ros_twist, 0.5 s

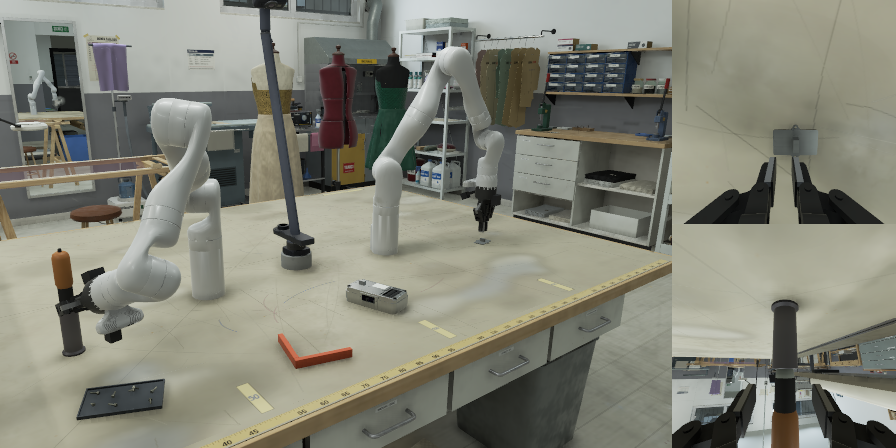R 259 -690 135, -88 -23 -42, 25 -97 0, 59. L 196 687 72, 0 0 -100, -21 98 0, 16. Camera 1424 -866 599, -78 56 -27, 58 81 0

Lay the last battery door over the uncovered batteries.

right_twist: {linear: {x: 0.000, y: 0.000, z: 0.000}, angular: {x: 0.00, y: 0.00, z: 0.00}}
right_gripper: {position: 0.059}
left_twist: {linear: {x: -0.016, y: 0.030, z: -0.030}, angular: {x: 0.00, y: 0.00, z: 0.00}}
left_gripper: {position: 0.016}
